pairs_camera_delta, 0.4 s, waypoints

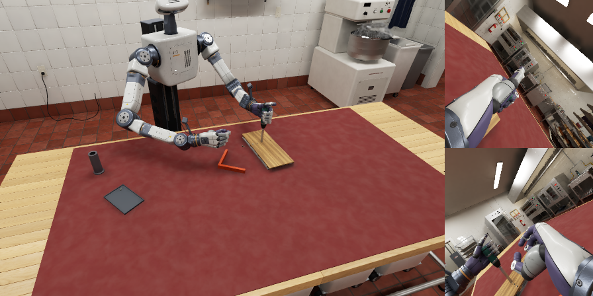R 28 -79 1253, 86 -30 42, 49 21 -85, 6, tips 18 32 107, 18 62 107, 6 43 74, -10 40 66, -21 39 60. L 192 -144 1253, -22 55 -80, -98 -8 21, 0, tips 66 -95 79, 22 -45 77, 5 -42 76, -11 -40 75, -29 -45 76. Base. Camera 833, 0 -81 -59

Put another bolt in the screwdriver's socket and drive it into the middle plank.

R: position x=+1 y=+1 z=+1 rotation rx=+0.2 ry=+0.0 rz=+0.0 grip=-1 thumb thumb_x=+0 thumb_y=+0 thumb_z=+0 index index_x=+0 index_y=+0 index_z=+0 middle middle_x=+0 middle_y=+0 middle_z=+0 ring ring_x=+0 ring_y=+0 ring_z=+0 little little_x=+0 little_y=+0 little_z=+0 | L: position x=+2 y=+6 z=+5 rotation rx=-0.1 ry=-0.5 rz=+0.3 thumb thumb_x=-2 thumb_y=-1 thumb_z=+0 index index_x=+0 index_y=-1 index_z=-3 middle middle_x=+0 middle_y=-1 middle_z=-5 ring ring_x=+0 ring_y=-1 ring_z=-3 little little_x=+0 little_y=+0 little_z=-1 | base forward=+0 left=-1 turn_left=+0.0
